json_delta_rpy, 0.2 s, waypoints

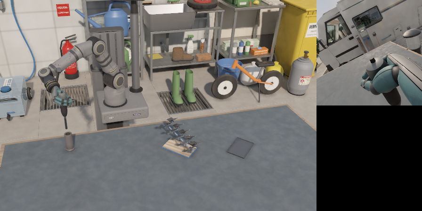R 444 -261 1047, 47 81 -35, 85 -52 -8, 0, tips 13 31 103, 18 45 104, 4 41 104. Base. Camera 1844 -224 1843, -82 23 -52, 26 96 1

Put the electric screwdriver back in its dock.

{"arm": {"position": {"x": 0.2, "y": -0.2, "z": -8.8}, "rotation": {"roll": -0.5, "pitch": 0.2, "yaw": 0.5}, "thumb": {"thumb_x": 1.0, "thumb_y": 3.1, "thumb_z": -0.5}, "index": {"index_x": 0.1, "index_y": -3.3, "index_z": -1.7}, "middle": {"middle_x": 0.0, "middle_y": -0.6, "middle_z": -0.6}}}
